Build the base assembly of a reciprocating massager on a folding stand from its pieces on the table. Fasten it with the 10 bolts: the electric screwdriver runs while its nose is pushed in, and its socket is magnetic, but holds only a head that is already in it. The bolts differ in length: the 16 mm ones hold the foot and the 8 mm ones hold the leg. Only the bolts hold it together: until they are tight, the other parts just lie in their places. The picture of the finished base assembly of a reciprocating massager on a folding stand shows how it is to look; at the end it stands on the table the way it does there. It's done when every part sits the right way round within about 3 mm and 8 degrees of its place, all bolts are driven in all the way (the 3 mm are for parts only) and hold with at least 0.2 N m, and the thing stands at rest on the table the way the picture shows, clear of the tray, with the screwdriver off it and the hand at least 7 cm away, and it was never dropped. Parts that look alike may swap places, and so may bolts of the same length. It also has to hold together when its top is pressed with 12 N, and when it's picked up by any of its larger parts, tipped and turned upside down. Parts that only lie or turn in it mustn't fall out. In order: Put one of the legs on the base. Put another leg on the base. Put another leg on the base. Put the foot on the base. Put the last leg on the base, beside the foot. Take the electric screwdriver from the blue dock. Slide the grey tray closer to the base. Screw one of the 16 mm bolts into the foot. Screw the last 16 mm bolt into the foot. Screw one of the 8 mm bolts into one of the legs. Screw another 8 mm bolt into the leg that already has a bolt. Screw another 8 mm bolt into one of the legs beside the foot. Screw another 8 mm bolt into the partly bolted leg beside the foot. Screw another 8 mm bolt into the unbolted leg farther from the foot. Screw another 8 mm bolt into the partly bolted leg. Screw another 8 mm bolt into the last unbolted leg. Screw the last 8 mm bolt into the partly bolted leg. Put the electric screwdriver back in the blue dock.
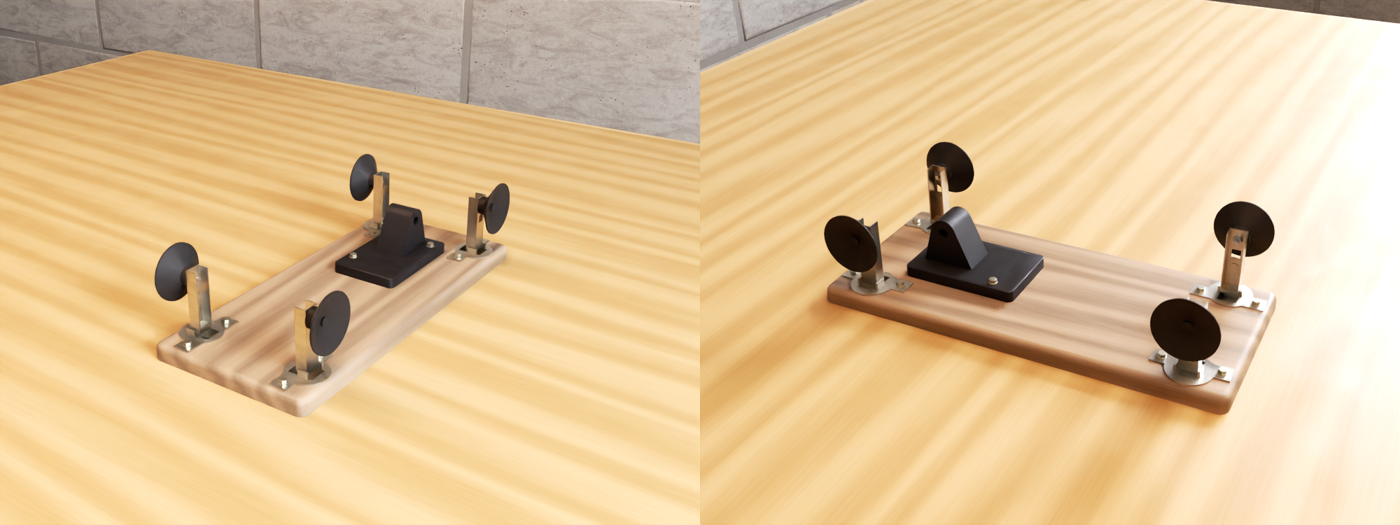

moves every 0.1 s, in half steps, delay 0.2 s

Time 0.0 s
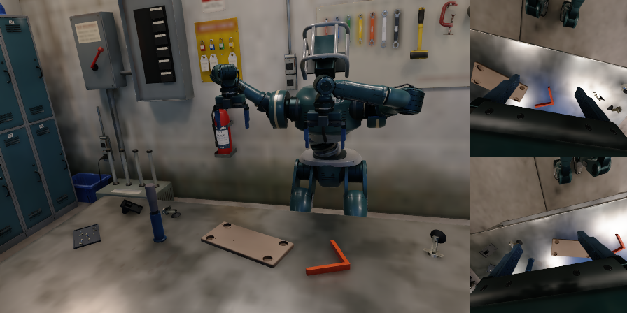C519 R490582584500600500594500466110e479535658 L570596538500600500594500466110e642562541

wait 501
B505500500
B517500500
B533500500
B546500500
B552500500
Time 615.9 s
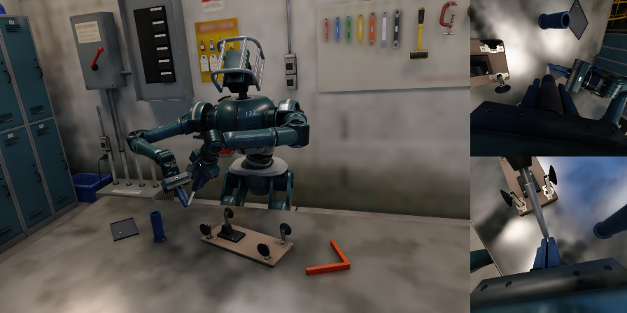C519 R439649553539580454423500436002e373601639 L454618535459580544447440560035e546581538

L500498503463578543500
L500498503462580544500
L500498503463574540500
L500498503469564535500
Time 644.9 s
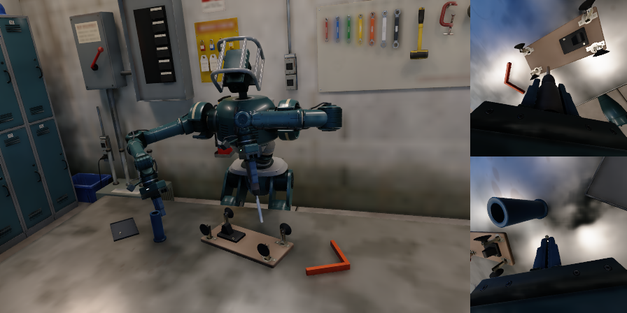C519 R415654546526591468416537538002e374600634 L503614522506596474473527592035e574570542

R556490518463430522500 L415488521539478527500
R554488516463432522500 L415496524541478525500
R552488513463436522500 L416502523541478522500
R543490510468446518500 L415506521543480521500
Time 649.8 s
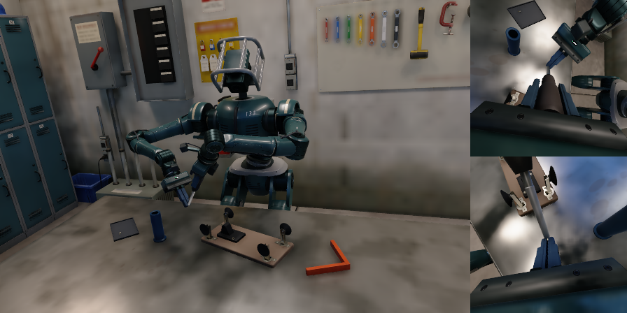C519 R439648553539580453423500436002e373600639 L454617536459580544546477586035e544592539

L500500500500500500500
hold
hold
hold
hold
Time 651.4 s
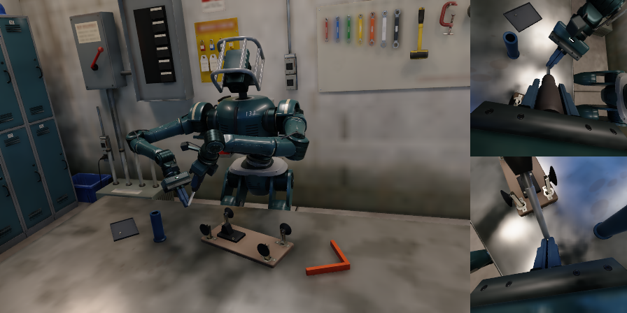C519 R439648553539579453423500436001e373600639 L454617536459580544549479584035e544592539

hold
hold
hold
hold
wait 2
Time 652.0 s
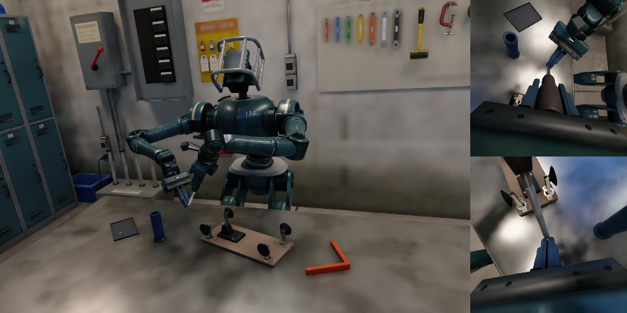C519 R439648553539579453423500436001e373600639 L454617536459580544549479584035e544592539

hold
hold
hold
hold
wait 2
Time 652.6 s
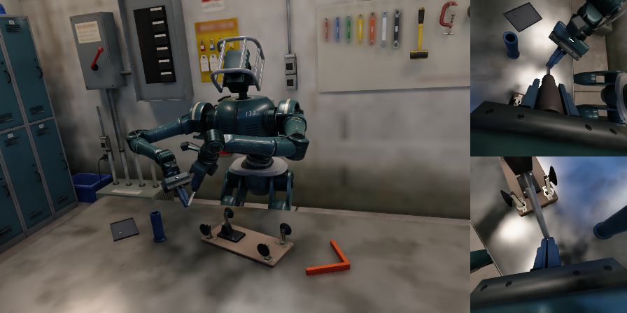C519 R439648553539579453423500436001e373600639 L454617536459580544549479584035e544592539

hold
hold
hold
R500502500500500500514
R500502500500500500508
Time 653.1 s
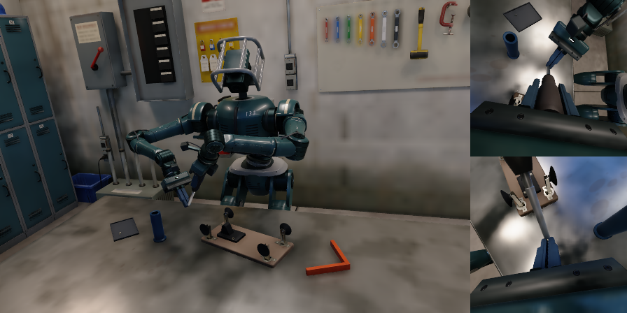C519 R439648553539579453423500436002e373600639 L454617536459580544549479584035e544592539

hold
hold
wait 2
L501496502
R495496504500502500500 L506492498500498500500
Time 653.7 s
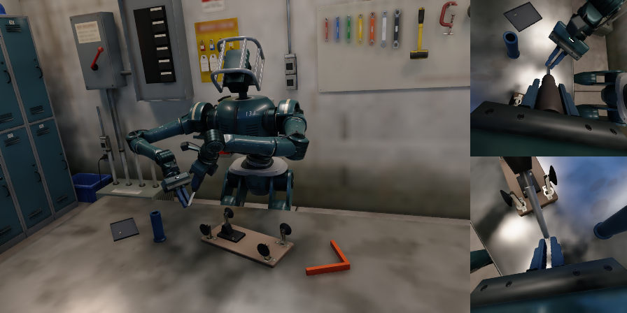C519 R439649553539579453423500436010e373600639 L454617536460580544549479584035e544592539

R488494508503506497500 L513486494499496496500
R475492508512518492500 L527478492495488486500
R461494505522534486500 L543472491490478474500
R455500497530552479500 L553462491485468465500e527436497
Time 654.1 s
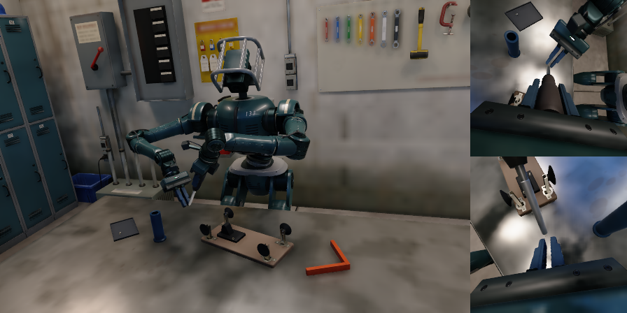C519 R438648553539580453422501437010e373600640 L455616535460581543548479585035e545591538

R451506490537566475500e500496494 L557456492480460459500
R450510485541572474500 L560454493477456459500e517428507
R447512482540574476500 L558460494476456460500
R447506482537576478500 L554470495475460469500
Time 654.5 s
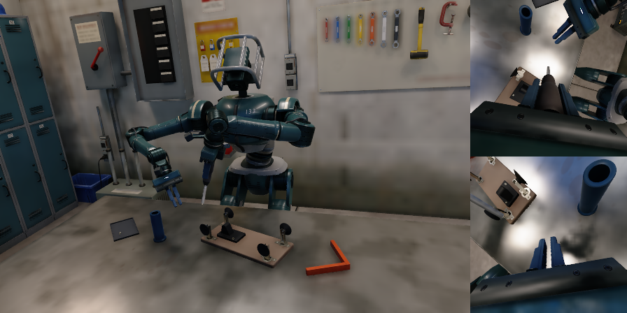C519 R428648553534584458407524473010e372598641 L466608534474593525521480596035e550579538

R450508488537576481500 L548500500479466476500
R448508487535578482500 L534526499487478485500
R447510488534578484500 L518544500493490492500
R445512489532580485500 L507556502497496497500
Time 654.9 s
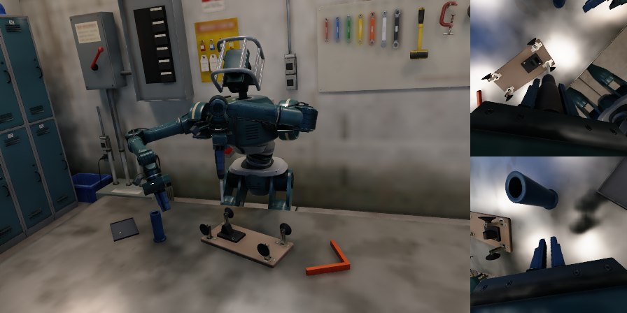C519 R417650549527590466415539536010e373598638 L478604533494600503488497599035e554568540

R447512488531582486500e506492479 L501562504
R445510489529582488500 L501560502
R447510491526582490500 L501554502
R448508490526582493500 L500540500
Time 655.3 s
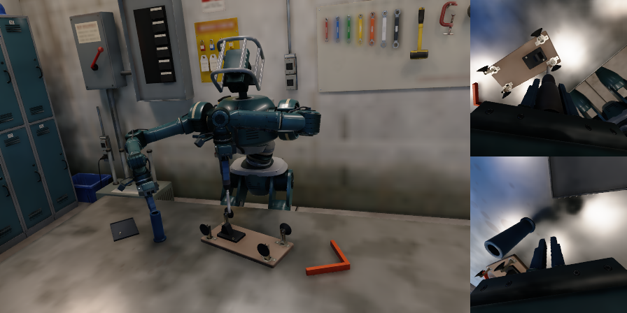C519 R404653547520595475458531585010e374598633 L480616533497600499483501598035e556573539

R448506487524584494500 L502524499
R447506485523584496500 L502510499
R447506485521584497500
R448506487518586500500
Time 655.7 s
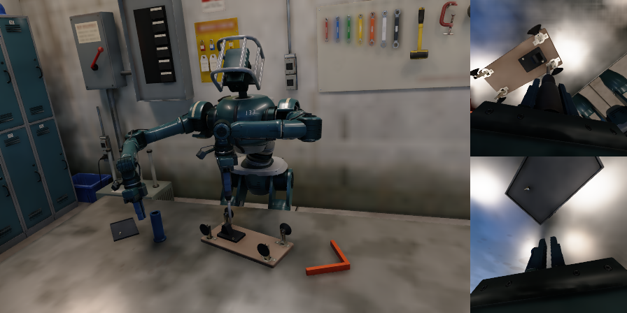C519 R393655545514598484520513597010e376597628 L481625533497600499483500599035e557577538

R450508488518586503500
R448510487517584504500
R448512487514582507500
R457516490511568506500
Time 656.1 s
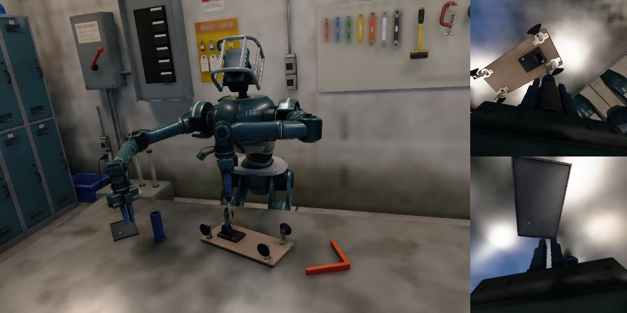C519 R381656542507600493576500565010e379597621 L481626533497600499483500599035e557577538

R468522494507548505500
R480524496503526503500
R493520498501510502500
R502512499
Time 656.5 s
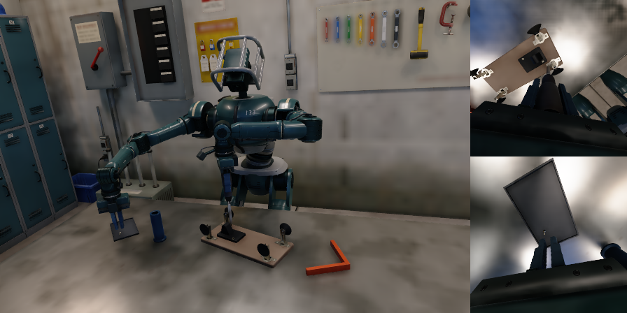C519 R372660540501600500598499520010e383598613 L481625533497600499483500599035e557577538

R500504500
hold
hold
hold
